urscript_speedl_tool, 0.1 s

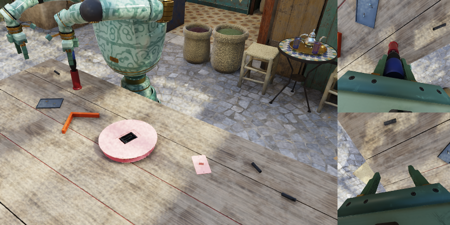R -747 675 1406, 0 100 1, 69 1 -72, 78. L -477 678 1341, -2 100 0, -16 0 99, 37. Base. Camera 836, 1 60 80, 100 -1 0

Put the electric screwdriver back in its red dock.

speedl(in_tool([0.000, 0.000, 0.000, 0.00, 0.00, 0.00]), a=5) # right
rq_move(75) # right
speedl(in_tool([0.002, 0.003, 0.024, 0.00, 0.00, 0.00]), a=5) # left
rq_move(192) # left
set_base([0.000, 0.000, 0.00])
